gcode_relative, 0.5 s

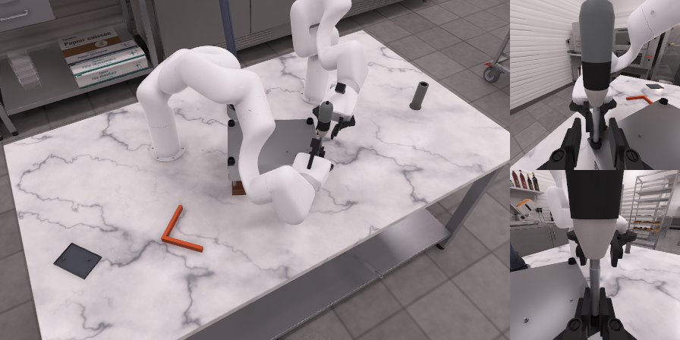R 491 11 198, -62 76 -17, 78 63 0, 10. L 454 67 246, 55 -82 -18, -83 -55 0, 36. Camera 1110 -552 1049, -58 33 -75, 49 87 0

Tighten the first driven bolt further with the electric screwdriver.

T1 G91 G1 X0.0 Y0.0 Z0.0 A0.0 B0.0 C0.0 S0.1
T2 G91 G1 X-8.5 Y36.1 Z30.5 A11.8 B7.4 C-4.6 S64.3
